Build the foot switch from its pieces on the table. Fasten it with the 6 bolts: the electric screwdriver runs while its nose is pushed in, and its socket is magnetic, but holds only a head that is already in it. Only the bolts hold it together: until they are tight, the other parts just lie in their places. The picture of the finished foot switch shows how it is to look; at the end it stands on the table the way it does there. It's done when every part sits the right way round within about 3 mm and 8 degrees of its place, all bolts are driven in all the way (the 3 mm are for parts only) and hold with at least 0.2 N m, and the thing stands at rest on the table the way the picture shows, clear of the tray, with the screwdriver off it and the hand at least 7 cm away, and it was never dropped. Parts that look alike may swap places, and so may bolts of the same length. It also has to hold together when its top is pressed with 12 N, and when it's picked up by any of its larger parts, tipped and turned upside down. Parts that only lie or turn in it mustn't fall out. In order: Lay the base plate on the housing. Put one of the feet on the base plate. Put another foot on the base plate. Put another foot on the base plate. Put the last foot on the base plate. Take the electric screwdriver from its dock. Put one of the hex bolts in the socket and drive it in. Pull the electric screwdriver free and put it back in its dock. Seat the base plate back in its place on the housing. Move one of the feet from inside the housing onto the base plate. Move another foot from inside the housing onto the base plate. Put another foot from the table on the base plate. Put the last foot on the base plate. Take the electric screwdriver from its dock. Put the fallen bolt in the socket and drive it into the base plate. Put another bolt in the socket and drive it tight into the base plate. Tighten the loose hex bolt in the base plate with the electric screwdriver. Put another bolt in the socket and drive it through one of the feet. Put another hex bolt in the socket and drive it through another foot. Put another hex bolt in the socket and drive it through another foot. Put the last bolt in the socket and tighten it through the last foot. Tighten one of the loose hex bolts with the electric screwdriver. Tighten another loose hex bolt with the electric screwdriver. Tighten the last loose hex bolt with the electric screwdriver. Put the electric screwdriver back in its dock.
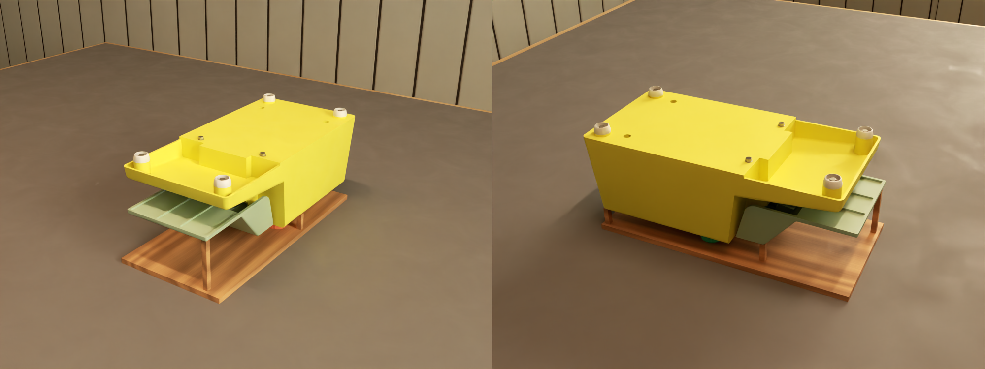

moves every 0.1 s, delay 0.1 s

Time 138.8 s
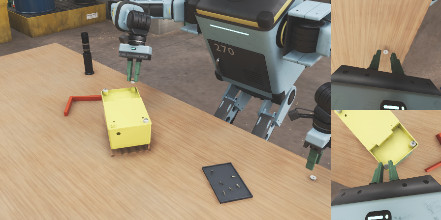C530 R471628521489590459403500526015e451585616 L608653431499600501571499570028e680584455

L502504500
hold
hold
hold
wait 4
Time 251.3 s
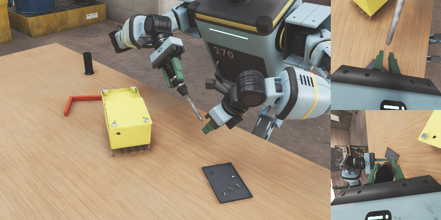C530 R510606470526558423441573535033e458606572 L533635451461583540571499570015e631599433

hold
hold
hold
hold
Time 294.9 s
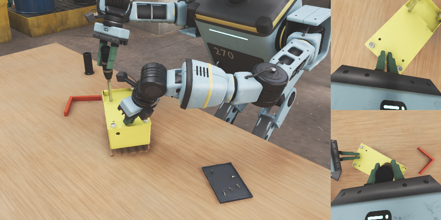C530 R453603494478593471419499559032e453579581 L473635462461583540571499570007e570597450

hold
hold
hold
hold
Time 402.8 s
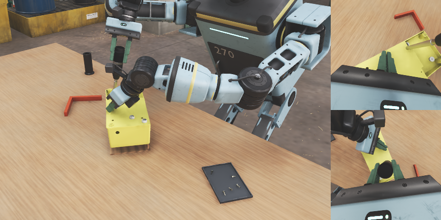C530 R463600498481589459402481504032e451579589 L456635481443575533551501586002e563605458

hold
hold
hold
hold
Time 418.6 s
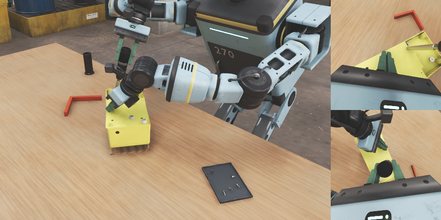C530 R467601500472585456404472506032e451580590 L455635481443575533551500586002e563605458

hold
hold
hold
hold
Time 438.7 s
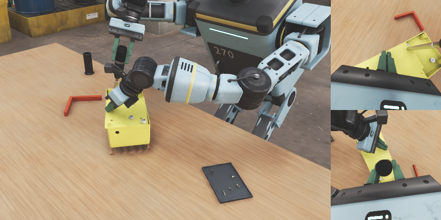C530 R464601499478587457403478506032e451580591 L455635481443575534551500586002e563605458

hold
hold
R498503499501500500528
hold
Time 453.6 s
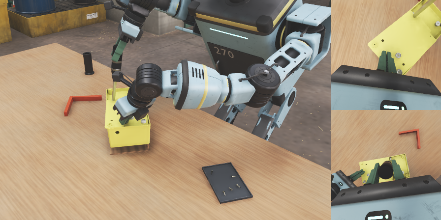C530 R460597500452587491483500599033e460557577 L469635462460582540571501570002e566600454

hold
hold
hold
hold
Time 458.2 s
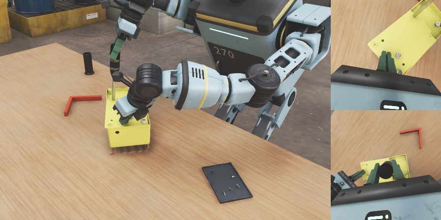C530 R458597502455588487482506598033e458558582 L469635462460582540571501570002e566600454

R498501502499500496500
R498501502499500496500
R498501502499499496500
R499501502
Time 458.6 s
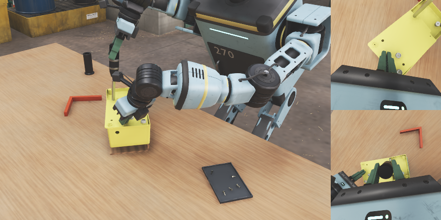C530 R457597502457589486483507598033e457558583 L469635462460582540571501570002e566600454

R500501502499500497500
hold
hold
hold
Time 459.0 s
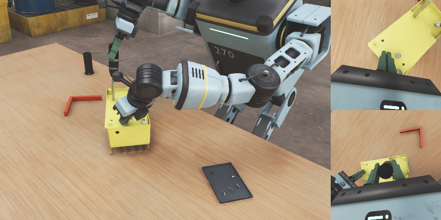C530 R457597502458589485483508598033e457559583 L469635462460582541571501570002e566600454

R500501501
R498501501499500496500
R497501502
R497501502499500495500
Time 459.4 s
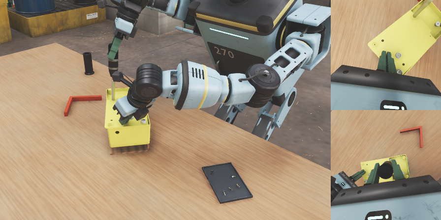C530 R456597502459590485483508598033e457559583 L469635462460582541571501570002e566600454

hold
hold
hold
hold
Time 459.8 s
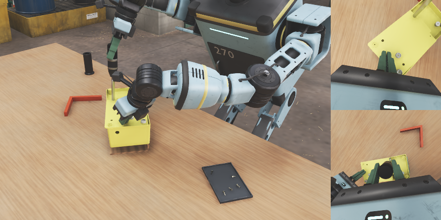C530 R456597503460590485483508598033e457559584 L469635462459582541571501570002e566600454

hold
R499501501
R498501501500499496500
R497501501
R497501501500500496500
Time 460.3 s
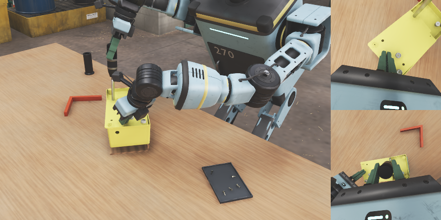C530 R455597502461591485482508598033e457559584 L469635462459582541571501570002e566600454

R497501501500500496500
hold
hold
hold
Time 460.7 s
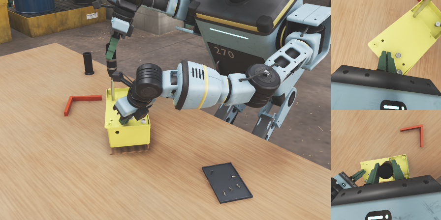C530 R455597502463592486482508598033e457560584 L469635462459582540571501570002e566600454

hold
hold
hold
R497501501500500496500
R496501501
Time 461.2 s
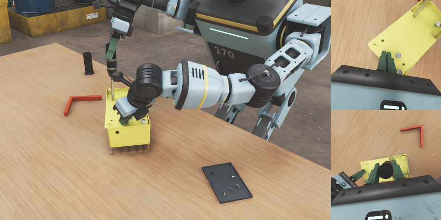C530 R455597502463592486482508598033e457560584 L469635462459582540571501570002e566600454

R496501501500500496500
R497501501500500496500
hold
hold
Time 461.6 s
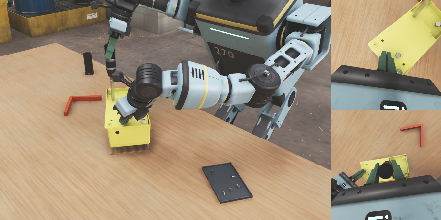C530 R454597502465593486482508598033e457560584 L469635462459582540571501570002e566600454

hold
hold
hold
hold
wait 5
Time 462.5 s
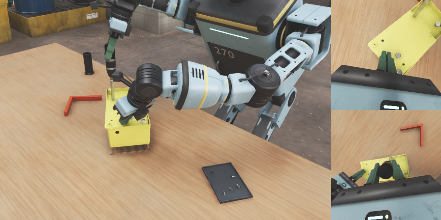C530 R454597502465593486482508598033e457560584 L469635462459582540571501570002e566600454

hold
hold
hold
hold
hold
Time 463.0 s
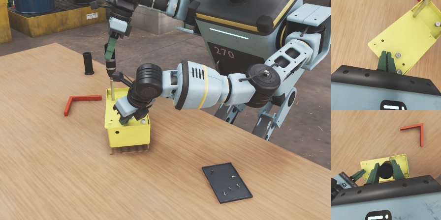C530 R454597502465593486482508598033e457560583 L469635462459582540571501570002e566600454

hold
hold
hold
hold
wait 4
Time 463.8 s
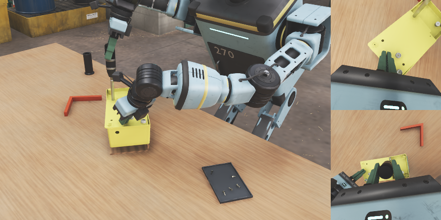C530 R454597502465593486482508598033e457560584 L469635462459582540571501570002e566600454

hold
hold
hold
hold
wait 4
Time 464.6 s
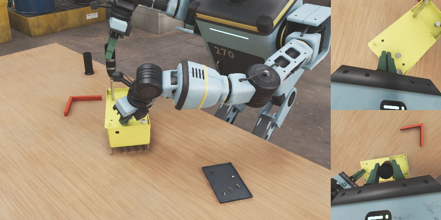C530 R454597502465593486482508598033e457560584 L469635462459582540571501570002e566600454

hold
R499500501500501499500
R502500501500501501500
R504500500500500503500
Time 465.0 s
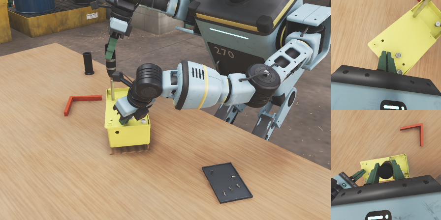C530 R455597502465593487483507598033e457560583 L469635462459582540571501570002e566600454

R505500500500500504500
R504500500
R501500500500500501500
hold
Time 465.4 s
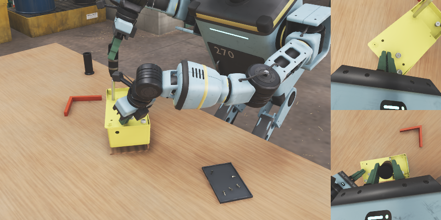C530 R457597502460591487483506598033e458559582 L469635462459582540571501570002e566600454

hold
hold
hold
hold
L500518499
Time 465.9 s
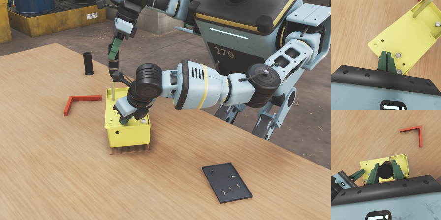C530 R457597502459591487482506598033e458559582 L469635462459582540571501570002e566600454

hold
L500519499
hold
hold
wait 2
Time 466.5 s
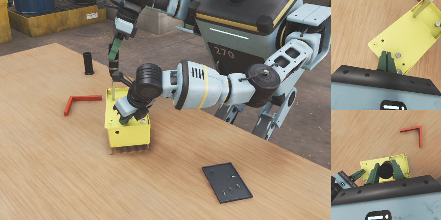C530 R457597502459590487482506598033e458559582 L469635462459582541571501570002e566600454

hold
hold
hold
hold
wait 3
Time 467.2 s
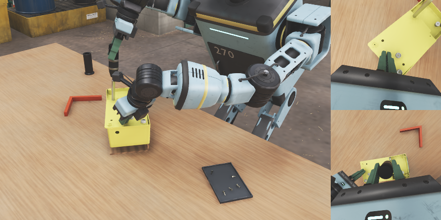C530 R457597502459590487482506598033e458559582 L469635462459582541571501570002e566600454

hold
hold
hold
hold
hold
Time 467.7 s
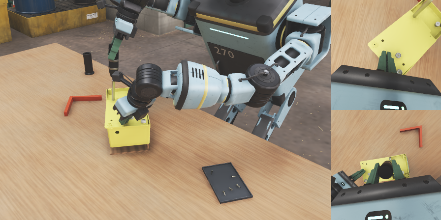C530 R457597502459590487482506598033e458559582 L469635462459582541571501570002e566600454

hold
hold
hold
hold
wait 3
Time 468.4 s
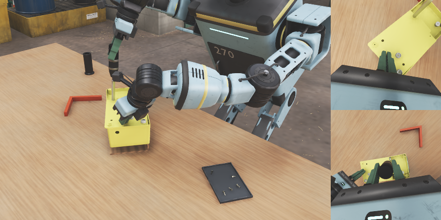C530 R457597502459590487482506598033e458559582 L469635462459582541571501570002e566600454

hold
hold
hold
hold
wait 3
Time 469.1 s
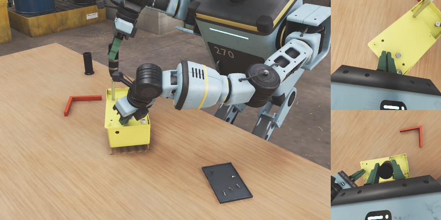C530 R457597502459590487482506598033e458559582 L469635462459582541571501570002e566600454

hold
hold
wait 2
R499500501
R499501502
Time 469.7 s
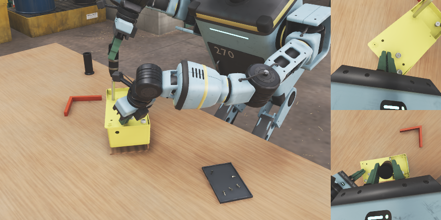C530 R457597502459590487482506598033e458559582 L469635462459582541571501570002e566600454

R499501502499500499500
R499501503499500499500
R499502503498500499500
R499502503
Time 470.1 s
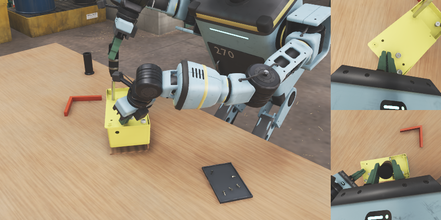C530 R457597502459590486482508598033e457559583 L469635462459582541571501570002e566600454

R499502503499500499500
R499502502
hold
hold
hold
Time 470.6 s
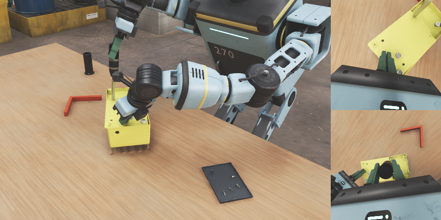C530 R457597503459590485482509598033e457559584 L469635462459582541571501570002e566600454

hold
hold
hold
hold
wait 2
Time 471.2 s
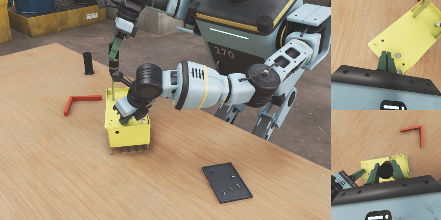C530 R457597503459590485482509598033e457559584 L469635462459582541571501570002e566600454

hold
hold
hold
hold
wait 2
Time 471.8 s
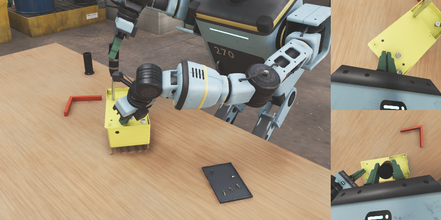C530 R457597503459590484482509598033e457559584 L469635462459582541571501570002e566600454

hold
hold
hold
hold
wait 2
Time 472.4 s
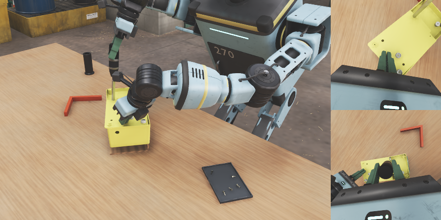C530 R457597503459590484482509598033e457559584 L469635462459582541571501570002e566600454

hold
hold
hold
hold
hold
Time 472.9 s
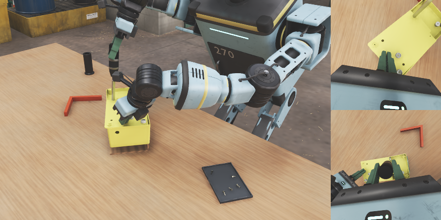C530 R457597503459590484482509598033e457559584 L469635462459582541571501570002e566600454

hold
hold
hold
hold
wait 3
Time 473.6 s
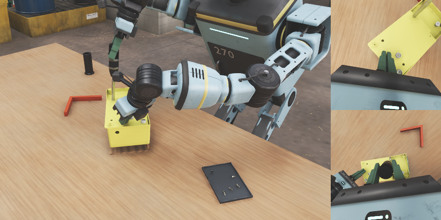C530 R457597503459590484482509598033e457559584 L469635463459582541571501570002e566600454

hold
R499502502499500499500
R499502503498500499500
R499502504 L500520498
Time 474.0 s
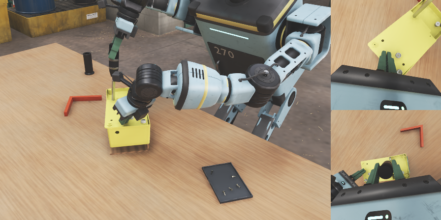C530 R457597503459590484482509598033e457559584 L469635463459582541571501570002e566600454

R498502504498500499500
R499502504
R499502503498500499500
hold
